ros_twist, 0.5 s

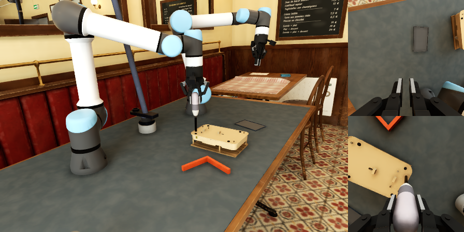R 334 -2 984, 0 -1 -100, -89 -45 1, 33. L 428 539 1092, -1 -26 -97, -29 -93 25, 11. Camera 913 -887 1257, -59 74 -32, 79 61 -6

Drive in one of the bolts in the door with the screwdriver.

right_twist: {linear: {x: 0.000, y: 0.000, z: 0.000}, angular: {x: 0.00, y: 0.00, z: 0.00}}
right_gripper: {position: 0.023}
left_twist: {linear: {x: 0.000, y: 0.000, z: 0.000}, angular: {x: 0.00, y: 0.00, z: 0.00}}
left_gripper: {position: 0.011}
